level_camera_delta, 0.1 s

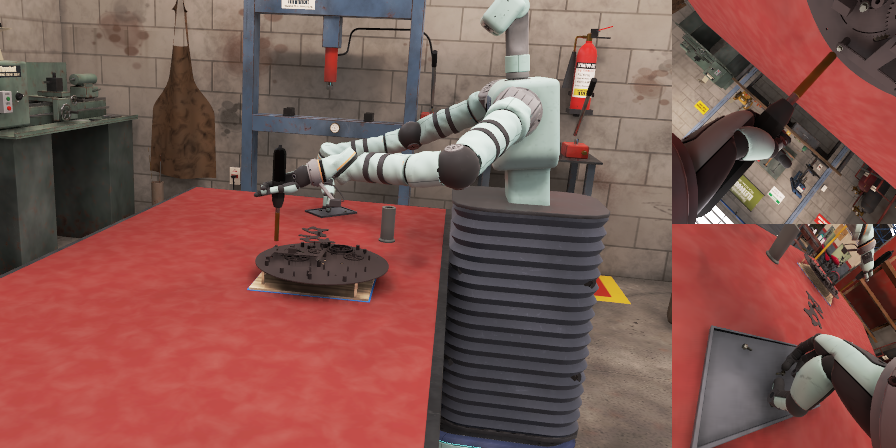R -1 498 2104, 0 100 1, -9 1 -100, 7, tips 15 26 91, 15 53 92, 5 37 62. L -152 306 1464, -76 16 -63, 59 -23 -77, 0, tips 15 -58 96, 17 -62 106, 4 -32 101. Base. Camera 501, 1 25 97, 100 -5 0

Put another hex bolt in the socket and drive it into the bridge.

R500502500500500500500t500500500i500500500m500500499 L500499500500500500500t504479483i500508498m501505497 B500500500
